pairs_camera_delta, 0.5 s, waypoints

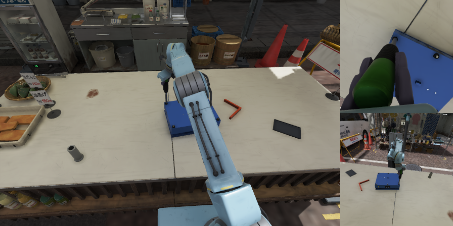R -15 -186 921, -23 50 84, 66 -55 51, 30. Base. Camera 789, 0 -70 -72

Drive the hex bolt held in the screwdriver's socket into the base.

position x=-1 y=+0 z=+0 rotation rx=+0.1 ry=-0.2 rz=+0.2 grip=-30
